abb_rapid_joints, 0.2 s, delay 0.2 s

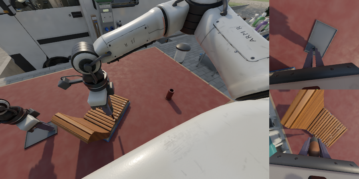R joints 109 14 -106 107 -75 74 15, 372 -11 174, 0 0 -100, 95 -30 0, 33. L joints 52 53 -60 89 -110 85 157, 490 332 23, 3 -4 -100, 80 60 0, 10. Torso joints 349. Base. Head -25 50. Camera 140 -33 554, 58 -27 -77, -42 -91 0
T_ROB_R: MoveAbsJ [109.3,14.5,-106.3,106.8,-74.9,74.1,15.1], vmax, fine, tool0;
T_ROB_R: g_MoveTo 33.0;
T_ROB_L: MoveAbsJ [52.5,53.5,-60.3,89.1,-110.1,84.9,157.3], vmax, fine, tool0;
T_ROB_L: g_MoveTo 10.1;
Set_torso [349.1];
Set_base [0.0,0.0,0.0];
Set_head [-25.1,50.0];

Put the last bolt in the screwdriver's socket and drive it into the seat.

T_ROB_R: MoveAbsJ [109.4,14.5,-106.2,106.8,-74.8,74.2,15.1], vmax, fine, tool0;
T_ROB_R: g_MoveTo 0.0;
T_ROB_L: MoveAbsJ [51.7,53.1,-60.5,88.4,-110.7,83.9,158.1], vmax, fine, tool0;
Set_base [-0.2,0.0,0.0];
